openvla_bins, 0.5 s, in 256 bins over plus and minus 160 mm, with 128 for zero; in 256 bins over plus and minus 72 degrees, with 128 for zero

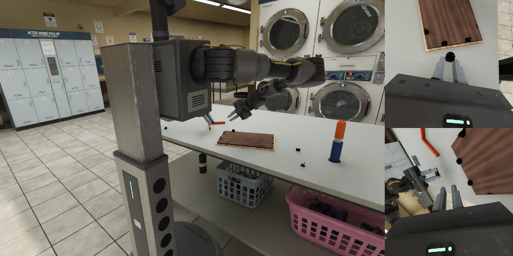R 228 -61 1216, -55 46 70, 45 87 -21, 14. L 125 -37 1344, 55 81 -19, -69 30 -66, 20. Base. Camera 492, -5 -94 -32

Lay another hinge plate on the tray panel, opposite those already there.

126 128 129 131 125 123 32 171 132 75 109 132 112 1 128 128 128
